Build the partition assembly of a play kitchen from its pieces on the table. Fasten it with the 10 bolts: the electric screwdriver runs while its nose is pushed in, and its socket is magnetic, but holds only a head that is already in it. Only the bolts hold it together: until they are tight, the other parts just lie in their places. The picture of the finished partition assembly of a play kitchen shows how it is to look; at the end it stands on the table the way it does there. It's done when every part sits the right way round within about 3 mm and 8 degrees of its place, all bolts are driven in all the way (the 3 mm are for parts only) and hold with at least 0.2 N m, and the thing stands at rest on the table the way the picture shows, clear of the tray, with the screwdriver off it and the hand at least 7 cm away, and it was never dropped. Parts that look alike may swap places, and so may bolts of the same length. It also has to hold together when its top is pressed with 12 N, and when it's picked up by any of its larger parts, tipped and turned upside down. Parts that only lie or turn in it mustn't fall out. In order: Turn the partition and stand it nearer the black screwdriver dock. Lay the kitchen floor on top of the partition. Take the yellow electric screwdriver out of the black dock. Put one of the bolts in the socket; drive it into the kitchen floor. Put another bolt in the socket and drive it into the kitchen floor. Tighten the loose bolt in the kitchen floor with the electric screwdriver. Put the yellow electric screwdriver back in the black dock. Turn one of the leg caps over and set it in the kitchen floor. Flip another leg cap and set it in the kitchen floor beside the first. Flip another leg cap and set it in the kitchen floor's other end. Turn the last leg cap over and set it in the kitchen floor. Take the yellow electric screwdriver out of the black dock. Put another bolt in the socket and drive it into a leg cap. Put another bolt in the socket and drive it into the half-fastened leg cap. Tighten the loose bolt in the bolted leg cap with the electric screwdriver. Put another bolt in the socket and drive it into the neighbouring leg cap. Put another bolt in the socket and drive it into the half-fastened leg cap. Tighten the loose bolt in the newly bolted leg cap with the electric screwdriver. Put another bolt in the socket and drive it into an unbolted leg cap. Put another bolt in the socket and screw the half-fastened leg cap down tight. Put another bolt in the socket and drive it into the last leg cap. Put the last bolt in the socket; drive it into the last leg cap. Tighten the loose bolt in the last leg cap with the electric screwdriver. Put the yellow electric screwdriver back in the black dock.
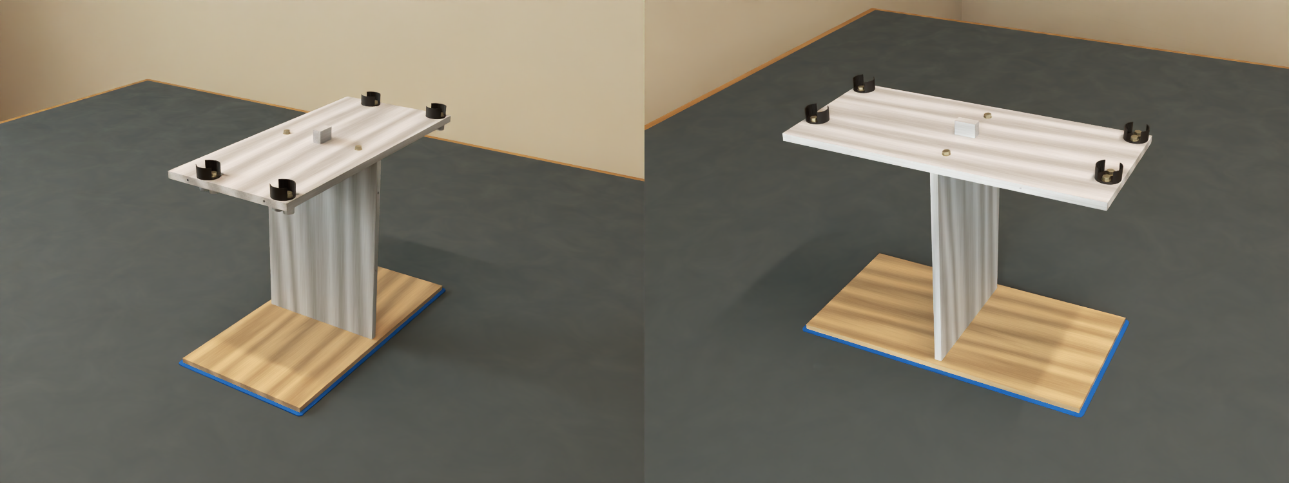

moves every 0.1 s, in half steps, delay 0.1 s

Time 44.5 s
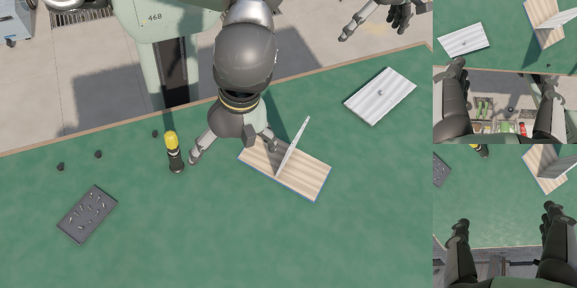C561 R509622317500600500594500533126t500425645i523574647m500574647r477574647e443551353 L596624402500600500406500467126t500576645i523426647m500426647r477426647e580544476

R497498503 L497498501
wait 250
R497496501 L497494503
R497488501e504490500 L497486503e502488496
R497474503e503476499 L497474501e502474496
R495462502e503464499 L497462501e502462494
R496452500e503456499 L497452503e502452494
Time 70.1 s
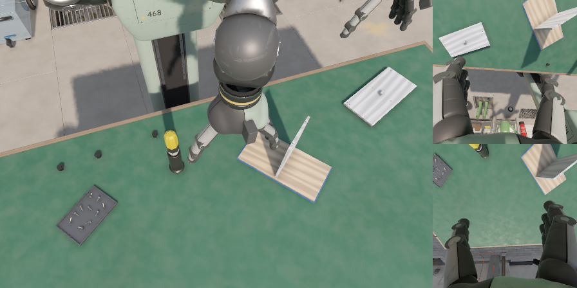C561 R509618317500600500594500533126t500425645i523574647m500574647r477574647e443548354 L596620402500600500406500467126t500576645i523426647m500426647r477426647e580541476

R497444501e505446498 L495444502e504444495
R497438503e505438498 L496436500e504436495
R497434503e504432495 L497432501e506428496
R497432501e504426491 L498430504e510422498
R497430501e504422486 L497430501e514416497
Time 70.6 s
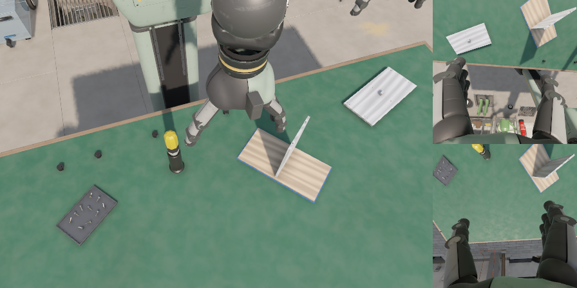C561 R509601317501600500594499533126t500425645i523574647m500574647r477574647e443535355 L596604402500600500406500467126t500576645i523426647m500426647r477426647e578528476

R497434501e502420479 L496434500e520414498
R497442501e502422475 L497442503e524414500
R500450500e502426470 L497450503e526418500
R500460500e503434469 L497460501e528426501
R499472502e503446469 L497472501e530438502
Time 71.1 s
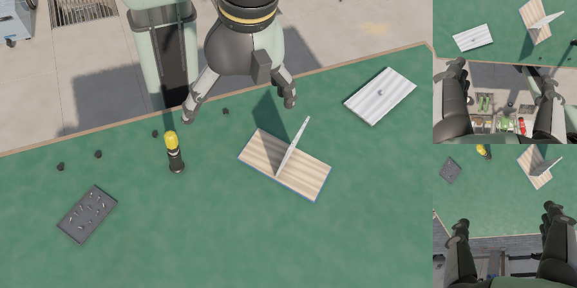C561 R509585317502600500594498533126t500425645i523574647m500574647r477574647e444518357 L596587401500600500406500467126t500576645i523426647m500426647r477426647e577511475

R497486501e501460472 L497486503e527454503
Re501476477 Le522470501
R497498501
hold
hold
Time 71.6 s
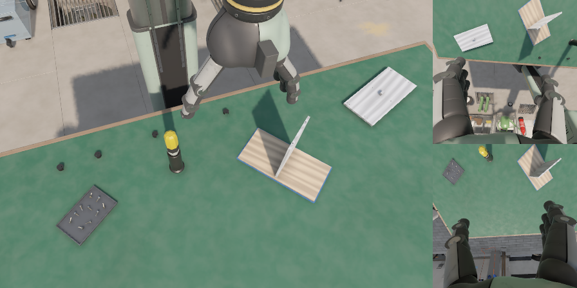C561 R509583317500600500594500533126t500425645i523574647m500574647r477574647e443513353 L596586402500600500406500467126t500576645i523426647m500426647r477426647e580505476

hold
hold
hold
hold
hold
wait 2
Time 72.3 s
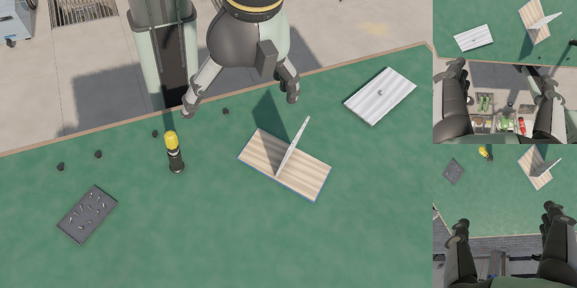C561 R509583317500600500594500533126t500425645i523574647m500574647r477574647e443513354 L596586402500600500406500467126t500576645i523426647m500426647r477426647e580506476

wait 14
L498498504498496499500
L502500505497492501500
L505502509497488503500
L507502509494482504500
L509504510492478503500
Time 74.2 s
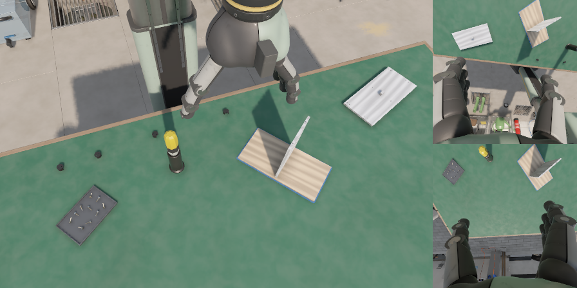C561 R509583317500600500594500533126t500425645i523574647m500574647r477574647e443513354 L597586402498600498408497460126t500576645i523426647m500426647r477426647e581507478

L510508513491476505500e513520525
L510510513491472507500
L510514513490468509500
L510518511491464511500
L509520510490462513500
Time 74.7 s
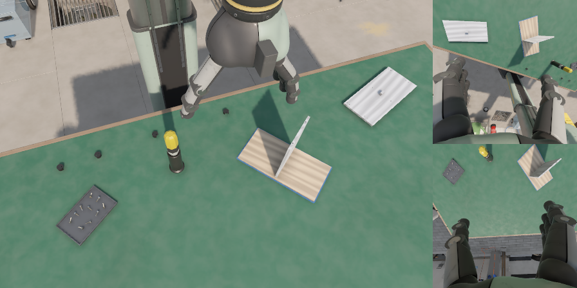C561 R509583317500600500594500533126t500425645i523574647m500574647r477574647e443513353 L600590405493599488423487438126t500576645i523426647m500426647r477426647e585515487

L507524505489460515500
L502528501490460518500
L497530497492460518500
L493532491493458521500e529564515
L486536481494458524500e534576508
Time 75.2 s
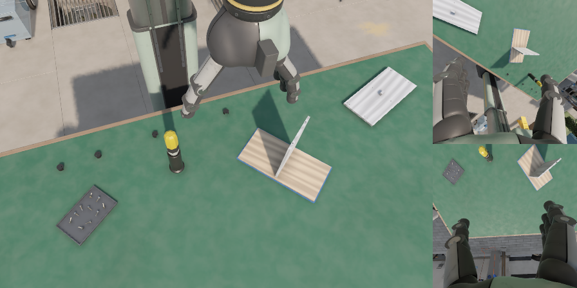C561 R509583317500600500594500533126t500425645i523574647m500574647r477574647e443513353 L602598405484595475455470416126t500576645i523426647m500426647r477426647e590529495

L482540472495460526500e535578500
L470546463497464531500e538578488
L457550453500466535500e542580475
L445550446506470537500e542580459
L431548437510472537500e542578444
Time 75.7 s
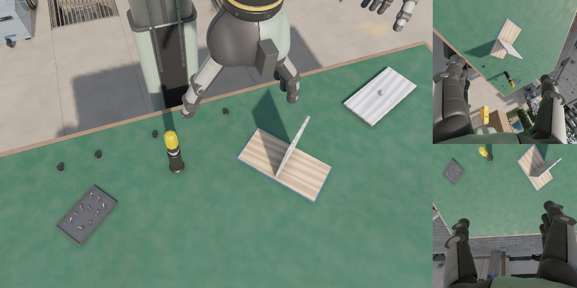C561 R509583317500600500594500533126t500425645i523574647m500574647r477574647e443513353 L593612393465587464502463407126t500576645i523426647m500426647r477426647e602554492

L424544434513476534500e538570432
L417536431517480531500
L412530436521482527500
L410526441524484521500
L412520446525486517500e518522403
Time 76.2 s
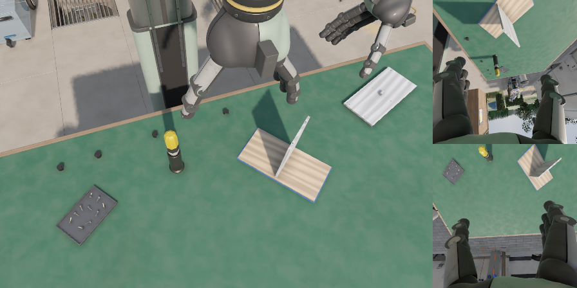C561 R509583316500600500594500533126t500425645i523574647m500574647r477574647e443512353 L570622375448581471528484405126t500576645i523426647m500426647r477426647e611569470

Re508504501 L414516452528486512500e513500401
L420514459529486504500e507486403
L419510465533484499500e501474392
Re506498501 L425504467534482493500e496454389
L443512475528484486500e489452406
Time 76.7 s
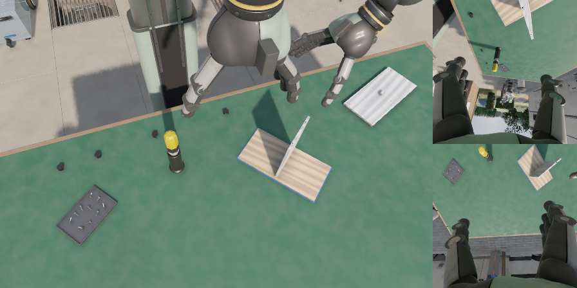C561 R509582317500600500594500533126t500425645i523574647m500574647r477574647e443512353 L552626365447584485539508408126t500576645i523426647m500426647r477426647e613568450

L461514483525482483500e484454421
L472508488521480481500e478446429
L485508494519480478500e474444439
L495506496517480477500e472440444
L502504494515478476500e469440451
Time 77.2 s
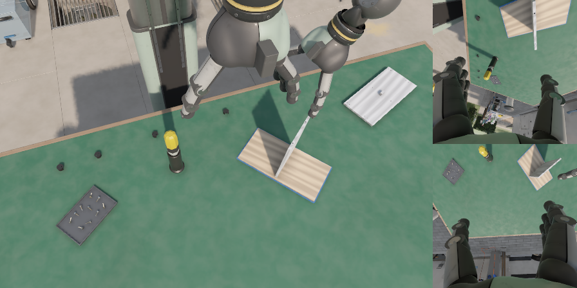C561 R509583317500600500594500533126t500425645i523574647m500574647r477574647e443513354 L545630361467594497560518422126t500576645i523426647m500426647r477426647e606550426

L509502493510478476500e468442458
L515500496508480477500e469446467
L519498495506480476500e469450471
L520496498505480478500e469456476
L520492498504482482500e473460482
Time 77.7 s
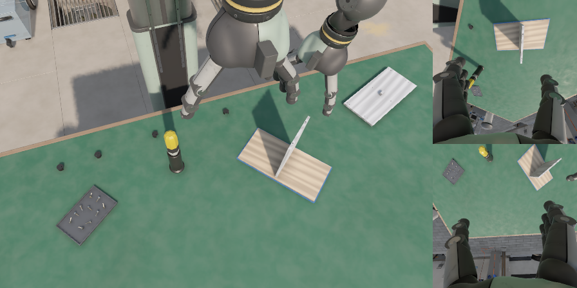C561 R509583317500600500594500533126t500425645i523574647m500574647r477574647e443513354 L550630359489599500577509437126t500576645i523426647m500426647r477426647e598536418

L520492498501486483500e476466485
L518494499500488485500e480472487
L513494501500490489500
L507494499501492494500e488486493
L502496501
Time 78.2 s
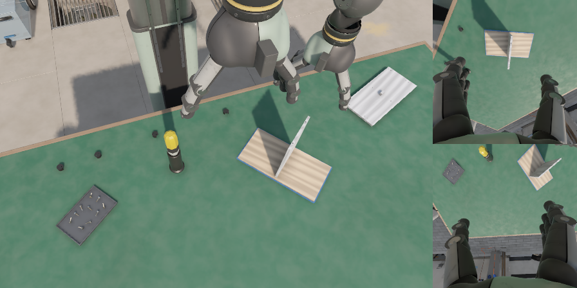C561 R509583317500600500594500533126t500425645i523574647m500574647r477574647e443513353 L556629358500600500584500446126t500576645i523426647m500426647r477426647e594529416

L499496502499500497500
hold
L497498501500500500500
hold
hold
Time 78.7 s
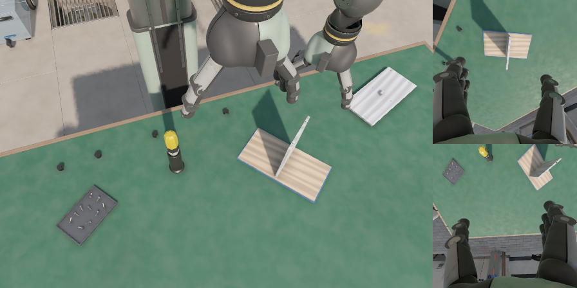C561 R509583317500600500594500533126t500425645i523574647m500574647r477574647e443513354 L556629358500600500584500446126t500576645i523426647m500426647r477426647e593528416

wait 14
L497500503t500498500i500502500m500502500r500502500
L497508501t500495500i500505500m500505500r500505500
L499520497t500492500i500508500m500508500r500508500
L499540493t500490500i500510500m500510500r500510500e506534476
L500558491t500490500i500510500m500510500r500510500
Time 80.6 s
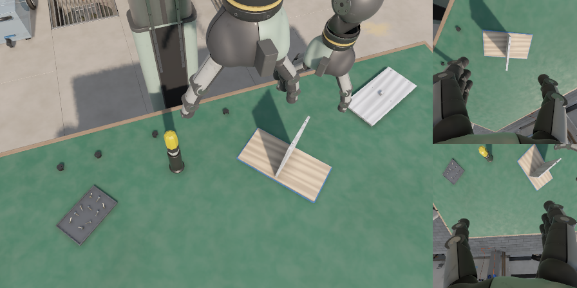C561 R509583317500600500594500533126t500425645i523574647m500574647r477574647e443513354 L556632358500600500584500446119t500570645i523433647m500433647r477433647e594530415

L502574490t500491500i500511500m500511500r500511500
L502582490t500493500i500511500m500511500r500511500e506560466
L500580491t500494500i500511500m500511500r500511500e509570469
L500568491t500494500i500511500m500511500r500511500
L499548493t500493500i500511500m500511500r500511500
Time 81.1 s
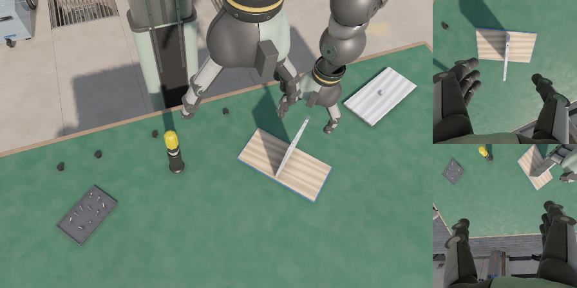C561 R509583316500600500594500533126t500425645i523574647m500574647r477574647e443513353 L557653355500600501584500446092t500558646i523449647m500449647r477449647e596545407

L497530497t500492499i500511500m500511500r500511500
L498514499t500491499i500512500m500512500r500512500
Lt500490500i500512500m500512500r500512500
Lt500490500i500512500m500512500r500512500
Lt500490500i500511500m500511500r500511500
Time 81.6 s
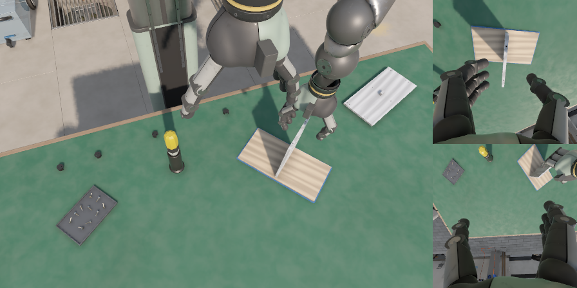C561 R509583317500600500594500533126t500425645i523574647m500574647r477574647e443513353 L557659353500600500584500446061t500546645i523467647m500467647r477467647e596550404

Lt500490500i500505500m500505500r500505500
Lt500490500i500504500m500504500r500504500
Lt500489500i500502500m500502500r500502500
Lt500488500
L497498503t500495499i500504499m500504499r500504499
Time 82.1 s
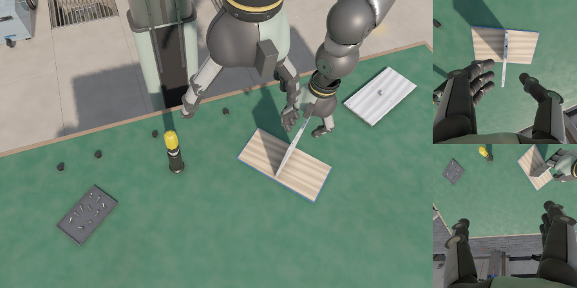C561 R509583317500600500594500533126t500425645i523574647m500574647r477574647e443513353 L557659353500600500584500446041t500532645i523474647m500474647r477474647e596550404

Lt500489497i500507498m500507498r500507498
Lt500484494i500510497m500510497r500510497
Lt500501500i500498500m500498500r500498500
Lt500503502
hold
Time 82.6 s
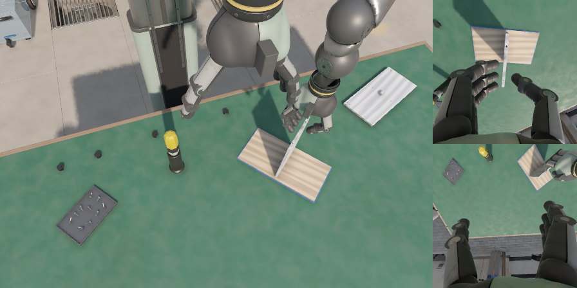C561 R509583317500600500594500533126t500425645i523574647m500574647r477574647e443513353 L557659354500600500584500446025t500522643i523480645m500480645r477480645e596550404

Li500497501m500497501r500497501
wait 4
Lt500498500i500501500m500501500r500501500
L498504504
L499514506t500492498i500504499m500504499r500504499
L500526509t500486495i500507498m500507498r500507498
L500536509t500484495i500509498m500509498r500509498
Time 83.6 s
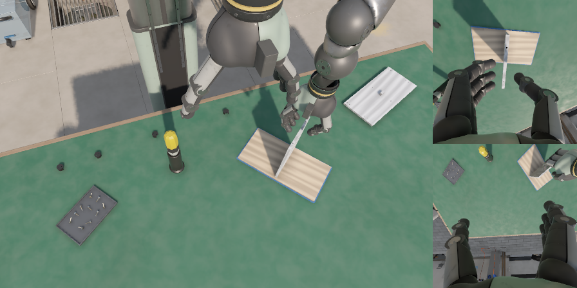C561 R509583317500600500594500533126t500425645i523574647m500574647r477574647e443513353 L557661354500600500584500446031t500525645i523476646m500476646r477476646e596551404

L501542507t500489497i500506499m500506499r500506499e503536493
L498540504t500508503i500497502m500497502r500497502e504544495
L497530503i500495502m500495502r500495502
L497520503t500513504
Lt500506501
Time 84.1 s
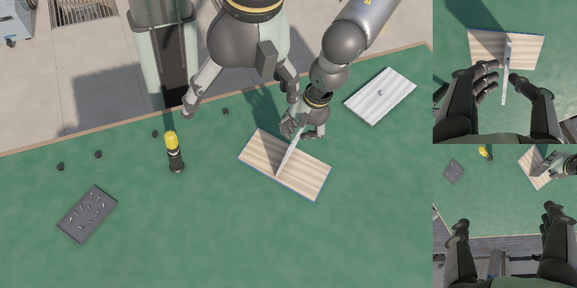C561 R509583317500600500594500533126t500425645i523574647m500574647r477574647e443513354 L558671355500600500584500446020t500518643i523480646m500480646r477480646e597559404

L497502501t500502501
hold
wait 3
Lt500499500i500501500m500501500r500501500
Lt500495500i500504500m500504500r500504500
Lt500494500i500505500m500505500r500505500
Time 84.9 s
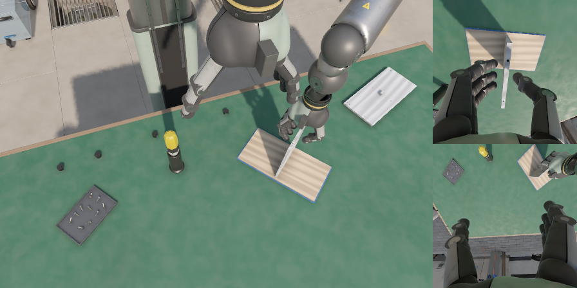C561 R509583317500600500594500533126t500425645i523574647m500574647r477574647e443513354 L558673355500600500584500446027t500523645i523479647m500479647r477479647e597560403

Lt500494500i500505500m500505500r500505500
Lt500494500i500505500m500505500r500505500
Lt500494500i500505500m500505500r500505500
Lt500494500i500505500m500505500r500505500
Lt500494500i500505500m500505500r500505500
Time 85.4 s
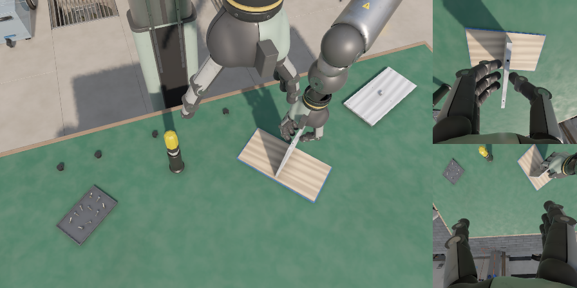C561 R509583317500600500594500533126t500425645i523574647m500574647r477574647e443513354 L558673355500600500584500446011t500515645i523486647m500486647r477486647e597560403

Lt500494500i500505500m500505500r500505500
Lt500499500i500505500m500505500r500505500
Li500505500m500505500r500505500
Lt500495498i500502499m500502499r500502499
Lt500488495i500504498m500504498r500504498
Lt500482492i500506497m500506497r500506497
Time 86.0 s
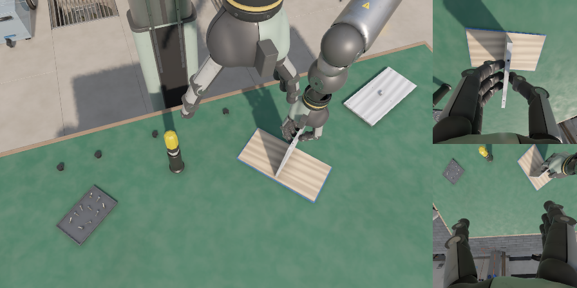C561 R509583317500600500594500533126t500425645i523574647m500574647r477574647e443513354 L558673355500600500584500446004t500512646i523491647m500491647r477491647e597560403

Li500507497m500507497r500507497
hold
Lm500508496r500508496
hold
Li500508497
Lm500507497
hold
hold
hold
Lr500507497
hold
hold
hold
hold
hold
hold
hold
hold
Li500508496
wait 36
L497494503
L497488503498498499500
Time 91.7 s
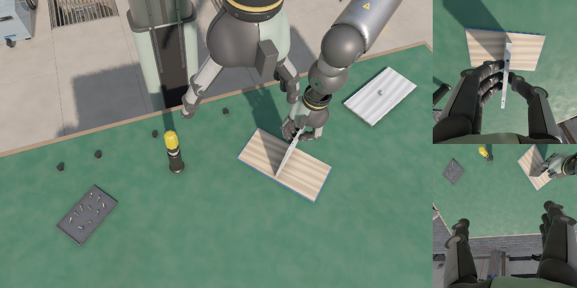C561 R509583317500600500594500533126t500425645i523574647m500574647r477574647e443513354 L558673355500600500584500446002t500510645i523491646m500491646r477491646e597560403

L495480502498496499500
L493472501500492500500
L490472498501482498500r500508497
L487474494501472498500
L481482489500464500500i500508497
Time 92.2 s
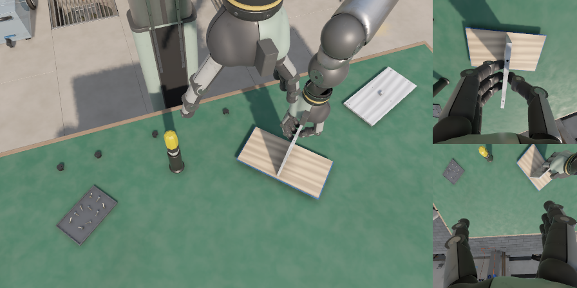C561 R509583317500600500594500533126t500425645i523574647m500574647r477574647e443513354 L557668355501600500589499455002t500510645i523491646m500491646r477491647e597558404

L477490488500458500500m500508497
L475496487500454500500
L473496486500450500500
L472496488500450500500
L472498488500452500500e483506475
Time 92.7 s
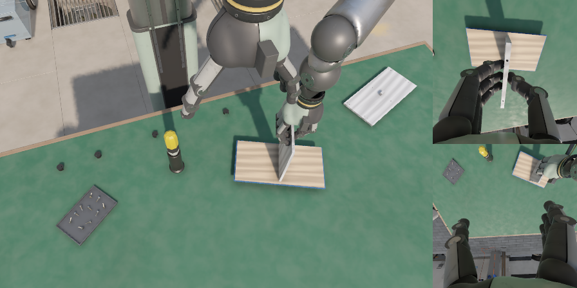C561 R509583316500600500594500533126t500425645i523574647m500574647r477574647e443513354 L551666351501600500600499496002t500510645i523491647m500491647r477491647e594560400

Re502500496 L473498486500452500500
L471498485500452500500
L476502490500456500500
L480506491498464499500
L486514496500476500500
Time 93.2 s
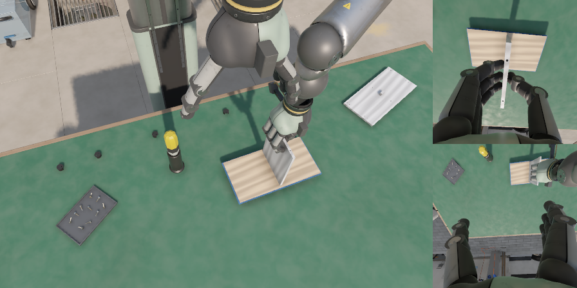C561 R509583316500600500594500533126t500425645i523574647m500574647r477574647e443513353 L544667347501600500592499539002t500510645i523491647m500491647r477491647e590563395

L490518498500484500500
L494518499e491508490
L497516501498496499500
L497508501
L498504504500500500500
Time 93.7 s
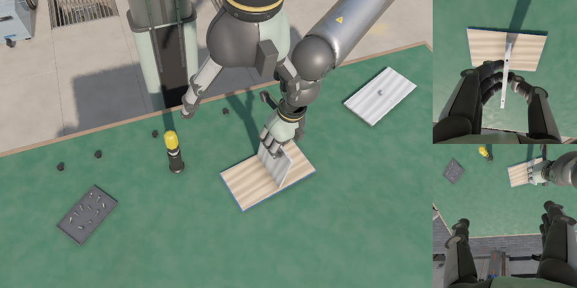C561 R509583316500600500594500533126t500425645i523574647m500574647r477574647e443512353 L543672347501600500587499549002t500510645i523491647m500491647r477491647e589566392

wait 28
Lt500485493
hold
hold
hold
hold
hold
hold
hold
hold
hold
hold
hold
hold
hold
hold
hold
hold
hold
Lr500509496
hold
hold
hold
hold
hold
hold
hold
hold
hold
Li500509496
hold
hold
hold
hold
hold
hold
hold
hold
L499498502
hold
L497498501
L497498501
hold
hold
hold
hold
hold
hold
hold
hold
L497500501t500489495i500506497m500506497r500506497
Lt500496498i500502499m500502499r500502499
Lt500501500i500499500m500499500r500499500
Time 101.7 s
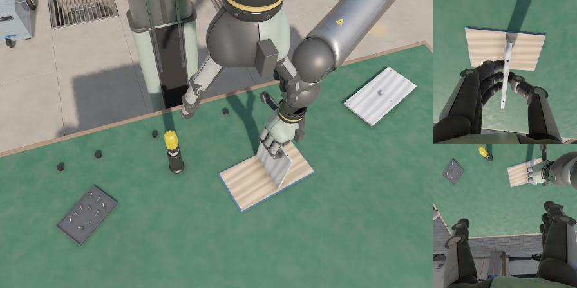C561 R509583317500600500594500533126t500425645i523574647m500574647r477574647e443512353 L543673347501600500587500549004t500512646i523490647m500490647r477490647e589567392

hold
Lt500501500i500499500m500499500r500499500
Li500499500m500499500r500499500
Lt500503500i500497500m500497500r500497500
Lt500507499i500494500m500494500r500494500
Lt500510499i500490500m500491500r500491500
Lt500511499i500489500m500489500r500489500
Lt500511500i500488500m500488500r500488500
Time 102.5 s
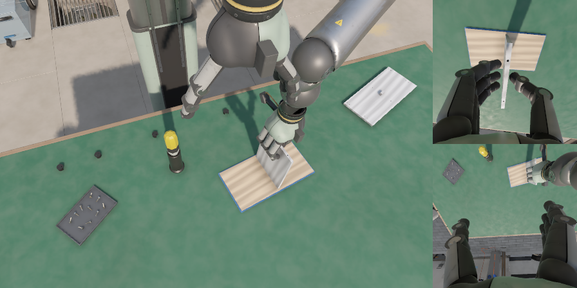C561 R509583317500600500594500533126t500425645i523574647m500574647r477574647e443512353 L543673347501600500587499549018t500519645i523483647m500483647r477483647e589567392

Lt500512500i500488500m500487500r500487500
Lt500512500i500488500m500487500r500487500
Lt500513500i500488500m500488500r500487500
Lt500513500i500488500m500488500r500488500
Lt500513500i500487500m500488500r500488500
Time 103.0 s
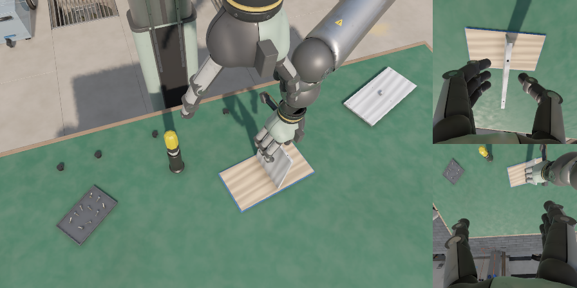C561 R509583317500600500594500533126t500425645i523574647m500574647r477574647e443512353 L543673347501600500587499549052t500535645i523466647m500466647r477465647e589567392

Lt500513500i500487500m500488500r500488500
Lt500513500i500488500m500488500r500488500
Lt500513500i500488500m500488500r500488500
Lt500513500i500488500m500488500r500488500
Lt500514500i500488500m500488500r500488500
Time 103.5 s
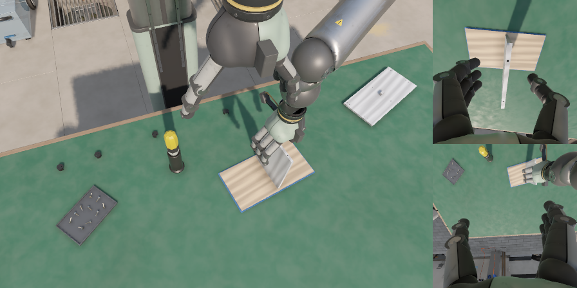C561 R509583317500600500594500533126t500425645i523574647m500574647r477574647e443512353 L543673347501600500587499549091t500554645i523446647m500446647r477446647e589567392

Lt500512500i500488500m500488500r500488500
Lt500512500i500489500m500488500r500489500
Lt500511500i500491500m500488500r500491500
Lt500509500i500493500r500492500
Lt500505500i500494499m500495499
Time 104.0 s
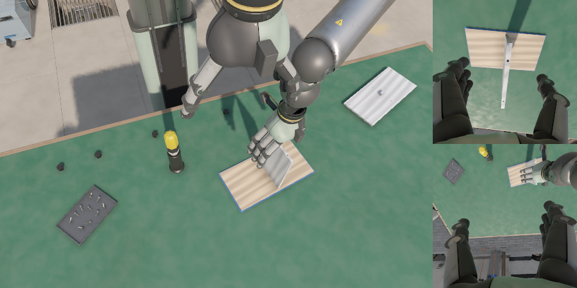C561 R509583317500600500594500533126t500425645i523574647m500574647r477574647e443512353 L543673347501600500587499549124t500570646i523431647m500429647r477430647e589567392

Lt500504500i500496500r500497500
Li500498500m500499500
hold
L497494503
L497490501
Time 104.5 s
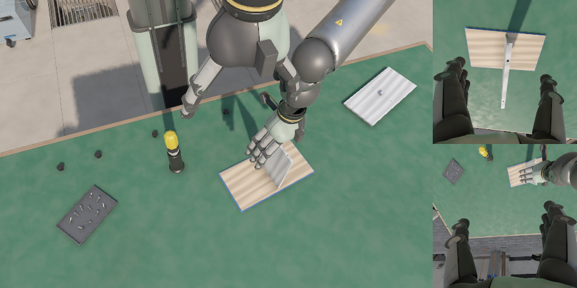C561 R509583317500600500594500533126t500425645i523574647m500574647r477574647e443512353 L543673347501600500587499549126t500576645i523426647m500425647r477426647e589567392

L497478501
L499464502
L499456502
L497454501
L497462503
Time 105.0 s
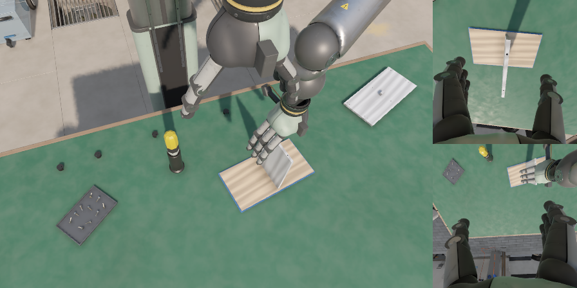C561 R509583317500600500594500533126t500425645i523574647m500574647r477574647e443512353 L543664347501600500587500549126t500576645i523426647m500426647r477426647e590562394

L497474501
L497488501
L497494501
hold
hold
hold
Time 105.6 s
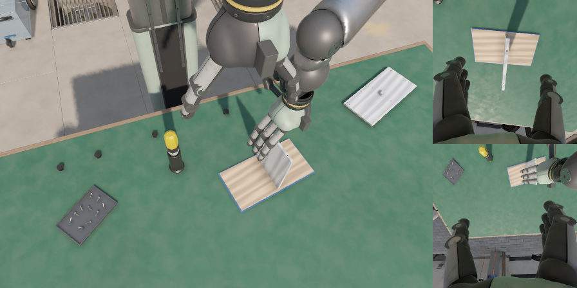C561 R509583317500600500594500533126t500425645i523574647m500574647r477574647e443512353 L543660347501600500587499549126t500576645i523426647m500426647r477426647e590560394

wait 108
Li500496498r500496498
Li500487494r500487493
Li500482490r500483491
Li500484491r500481489
Li500487491r500486491
Li500488491r500488491
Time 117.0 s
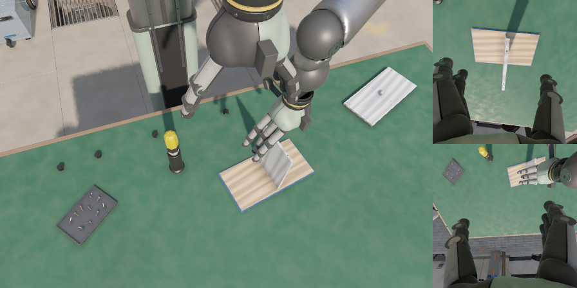C561 R509583317500600500594500533126t500425645i523574647m500574647r477574647e443512353 L543660347501600500587499549126t500576645i523408638m500426647r477408637e590560394

Li500491493r500492493
Li500494495
hold
hold
hold
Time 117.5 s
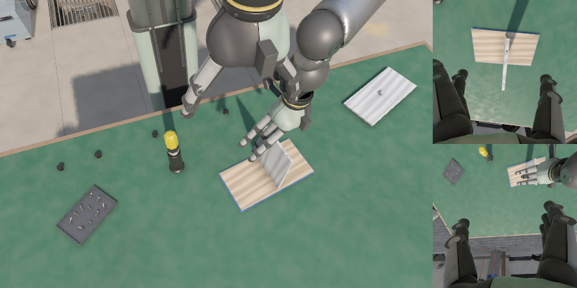C561 R509583317500600500594500533126t500425645i523574647m500574647r477574647e443512353 L543660347501600500587499549126t500575646i523399631m500426647r477398629e590560394

Li500498498
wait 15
L504500506500498500500t500497500i500498498m500504500
L512500512500492500500t500493500m500507500
L529500524499486502500t500491499m500510499
L546502535498478504500t500491499m500510499e540502553
L562506547498470506500t500491499m500510500
